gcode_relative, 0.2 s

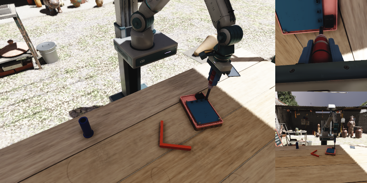R 580 75 164, 0 -1 -100, -95 32 -1, 30. Base. Camera 940 -530 688, -63 35 -69, 50 87 -2

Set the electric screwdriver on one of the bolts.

G91 G1 X0.4 Y-0.1 Z-0.5 A0.0 B0.0 C0.0 S0.1
